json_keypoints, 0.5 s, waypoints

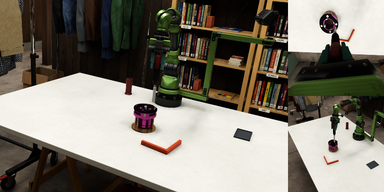R 419 83 317, 19 6 -98, -28 96 0, 35. Camera 1676 620 633, -86 -40 -32, -45 89 9
{"arm": {"points": [396.4, 76.2, 434.7, 427.2, 56.5, 317.1, 411.7, 109.2, 317.1]}}

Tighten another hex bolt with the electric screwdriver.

{"arm": {"points": [387.7, 83.9, 422.2, 412.3, 80.5, 304.4, 406.6, 99.7, 304.4]}}
